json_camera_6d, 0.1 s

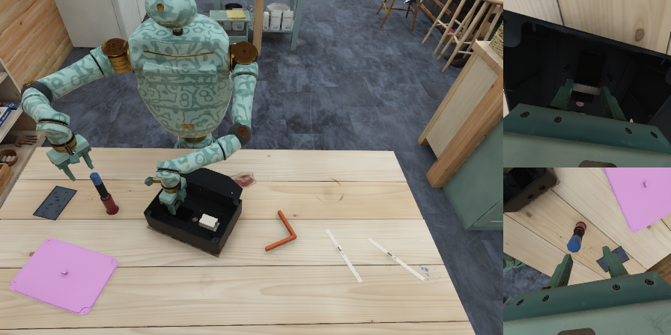R -573 12 1042, -4 65 76, -60 59 -54, 56. L -290 148 1202, -4 65 76, 38 -69 61, 50. Base. Camera 1083, 4 -65 -76
{"right": {"position": [-0.573, 0.012, 1.042], "rotation": [0.797, 0.476, -0.372, -0.603, 0.589, -0.538], "gripper": 0.056}, "left": {"position": [-0.290, 0.148, 1.202], "rotation": [-0.924, -0.315, 0.216, 0.380, -0.694, 0.612], "gripper": 0.050}, "base": [0.000, 0.000, 0.000]}

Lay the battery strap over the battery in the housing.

{"right": {"position": [-0.573, 0.012, 1.042], "rotation": [0.798, 0.476, -0.369, -0.602, 0.589, -0.539], "gripper": 0.056}, "left": {"position": [-0.290, 0.156, 1.211], "rotation": [-0.924, -0.322, 0.207, 0.379, -0.694, 0.612], "gripper": 0.048}, "base": [0.000, 0.000, 0.000]}
